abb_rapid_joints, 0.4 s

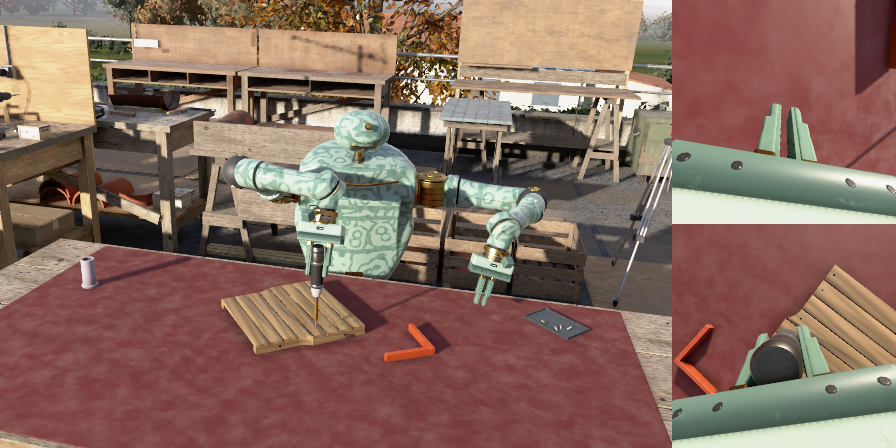R joints 133 24 -103 87 -121 101 -134, 648 -124 193, 36 -10 -93, -26 -97 0, 32. L joints 107 75 -89 114 120 -87 -124, 522 329 61, 18 -24 -95, -14 -97 22, 9. Torso joints 148. Base. Camera 2092 -129 826, -94 3 -33, 2 100 3
T_ROB_R: MoveAbsJ [133.1,23.9,-102.6,87.4,-120.6,101.5,-134.1], vmax, fine, tool0;
T_ROB_R: g_MoveTo 31.8;
T_ROB_L: MoveAbsJ [107.1,75.4,-88.7,113.9,119.6,-86.8,-123.7], vmax, fine, tool0;
T_ROB_L: g_MoveTo 9.0;
Set_torso [148.3];
Set_base [0.0,0.0,0.0];

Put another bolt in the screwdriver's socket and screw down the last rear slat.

T_ROB_R: MoveAbsJ [132.8,23.8,-102.7,87.3,-120.6,101.3,-134.1], vmax, fine, tool0;
T_ROB_R: g_MoveTo 0.0;
T_ROB_L: MoveAbsJ [109.9,76.3,-91.6,100.5,124.4,-99.8,-119.2], vmax, fine, tool0;
T_ROB_L: g_MoveTo 9.5;
Set_torso [150.5];
Set_base [-0.1,0.0,0.0];
